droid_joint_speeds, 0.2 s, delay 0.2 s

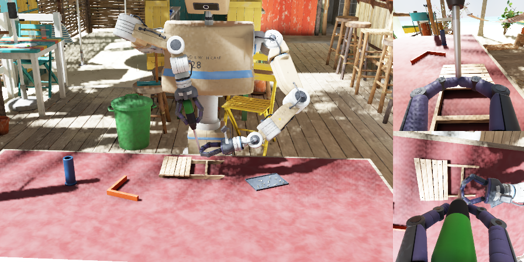R joints 113 10 -110 107 -57 15 99, 348 -54 233, 0 20 -98, 0 98 20, 28, tips 0 -23 146, 0 22 146. L joints 38 26 -72 76 -29 27 117, 349 -24 97, 1 -97 -24, -100 -1 0, 0, tips 0 7 129, 0 -6 130. Torso joints 539. Base. Camera 1936 49 828, -93 -5 -37, -5 100 0

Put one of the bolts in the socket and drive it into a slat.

[0.02, 0.05, 0.02, 0.07, -0.01, 0.00, 0.02, 0.90, 0.000, 0.000, 0.000, 0.000, 0.000, 0.000, 0.00, 0.00, 0.00, 0.00, 0.00, 0.00, 0.00, 0.96, 0.000, 0.029, 0.004, 0.000, -0.028, 0.001, 0.000, 0.000, 0.000, 0.00]
